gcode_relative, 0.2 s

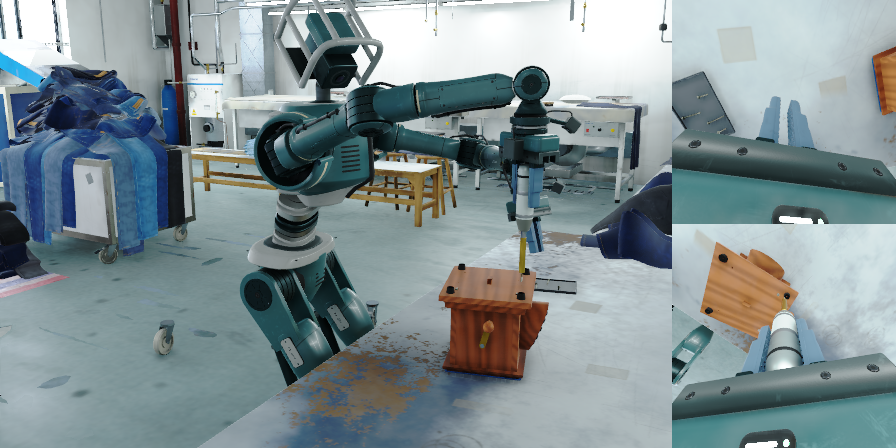R 600 -334 355, 0 0 -100, 77 -64 0, 31. L 563 65 153, 26 -19 -95, -46 -89 5, 11. Base. Camera 816 -1626 623, -41 88 -24, 91 42 -2

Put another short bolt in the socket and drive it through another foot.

T1 G91 G1 X1.5 Y-5.2 Z-1.2 A0.0 B0.0 C0.0 S0.0
T2 G91 G1 X4.2 Y19.6 Z-7.2 A3.6 B6.3 C14.4 S14.2
